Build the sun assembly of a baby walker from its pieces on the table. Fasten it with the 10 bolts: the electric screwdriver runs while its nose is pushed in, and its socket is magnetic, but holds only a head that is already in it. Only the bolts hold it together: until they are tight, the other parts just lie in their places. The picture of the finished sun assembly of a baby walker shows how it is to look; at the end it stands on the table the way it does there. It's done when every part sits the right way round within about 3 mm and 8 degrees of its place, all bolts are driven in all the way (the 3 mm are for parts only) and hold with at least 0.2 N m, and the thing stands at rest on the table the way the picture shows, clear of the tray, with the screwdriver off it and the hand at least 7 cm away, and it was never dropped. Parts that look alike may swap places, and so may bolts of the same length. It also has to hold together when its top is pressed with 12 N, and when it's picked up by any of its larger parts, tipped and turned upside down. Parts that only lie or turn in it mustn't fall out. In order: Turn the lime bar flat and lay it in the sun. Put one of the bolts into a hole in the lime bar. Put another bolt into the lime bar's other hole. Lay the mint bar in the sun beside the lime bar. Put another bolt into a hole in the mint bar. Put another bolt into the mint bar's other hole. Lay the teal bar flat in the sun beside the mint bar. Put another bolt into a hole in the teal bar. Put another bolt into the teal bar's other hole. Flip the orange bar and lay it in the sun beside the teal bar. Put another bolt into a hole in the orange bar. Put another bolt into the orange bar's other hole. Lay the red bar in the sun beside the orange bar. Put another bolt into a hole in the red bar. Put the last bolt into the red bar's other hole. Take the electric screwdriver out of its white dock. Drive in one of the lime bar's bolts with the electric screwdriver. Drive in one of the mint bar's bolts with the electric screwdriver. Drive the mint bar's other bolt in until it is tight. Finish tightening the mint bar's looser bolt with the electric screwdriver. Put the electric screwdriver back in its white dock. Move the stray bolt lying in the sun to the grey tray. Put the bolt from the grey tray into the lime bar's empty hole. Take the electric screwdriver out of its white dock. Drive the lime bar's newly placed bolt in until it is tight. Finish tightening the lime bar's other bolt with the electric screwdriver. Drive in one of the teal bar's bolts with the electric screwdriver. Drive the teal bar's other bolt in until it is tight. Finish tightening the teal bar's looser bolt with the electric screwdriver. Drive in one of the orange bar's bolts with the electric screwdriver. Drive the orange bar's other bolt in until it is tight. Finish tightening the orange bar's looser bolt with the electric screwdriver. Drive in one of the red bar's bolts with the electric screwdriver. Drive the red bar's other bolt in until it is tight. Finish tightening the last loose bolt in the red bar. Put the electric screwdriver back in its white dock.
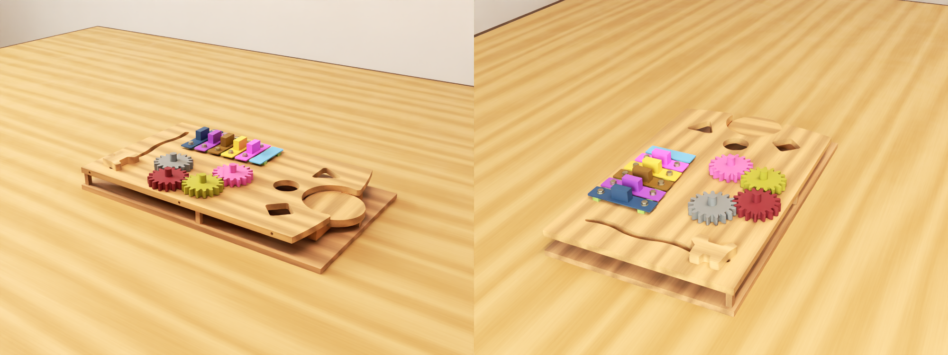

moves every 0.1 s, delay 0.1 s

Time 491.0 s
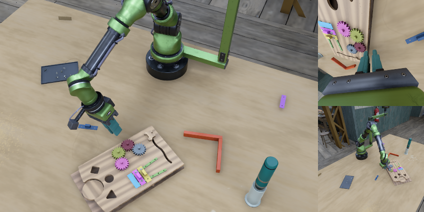C550 R464728415537593494427533560013e490630460

R472500538510529485500
R471499538509529485500
R470499538508530486500
R470499539508530486500
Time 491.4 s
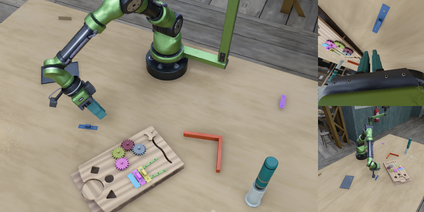C550 R449728434556581484477534591013e477634463

R470499539507530487500
R468500538506530487500
R468500538506530487500
R467500539505530488500
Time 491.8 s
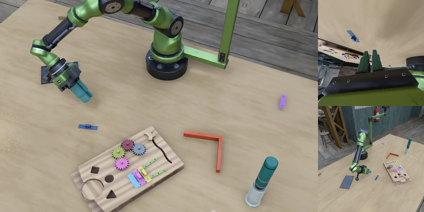C550 R437728449560573467521526594013e464638469

R467500539504531488500
R468499539503531488500
R470499536502528490500
R473499532502524491500
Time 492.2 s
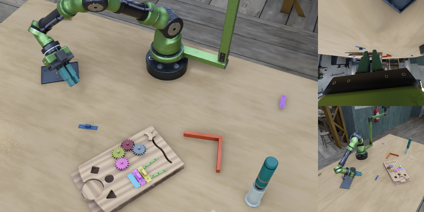C550 R421727469550563441570510570013e452644479

R479500525501518493500
R486500518500513495500
R492500512500508497500
R495499506500505499500
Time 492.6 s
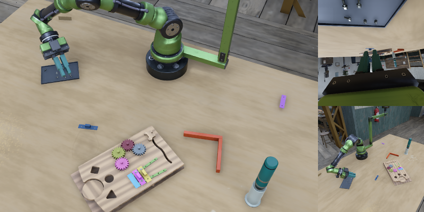C550 R413727479540559430587501550013e445648487

R497499503
R499500501
hold
hold
